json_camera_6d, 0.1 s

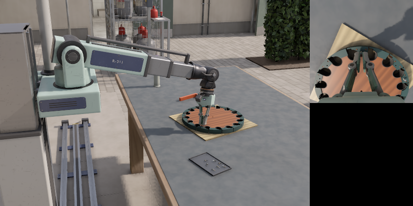R 227 88 1622, -11 98 16, -88 -17 45, 6. Base. Camera 728, -1 -93 -37
{"arm": {"position": [0.227, 0.088, 1.622], "rotation": [-0.464, 0.093, -0.881, -0.879, -0.170, 0.445], "gripper": 0.006}, "base": [0.000, 0.000, 0.000]}

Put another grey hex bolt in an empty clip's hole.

{"arm": {"position": [0.227, 0.094, 1.624], "rotation": [-0.464, 0.093, -0.881, -0.879, -0.170, 0.445], "gripper": 0.000}, "base": [0.000, 0.000, 0.000]}
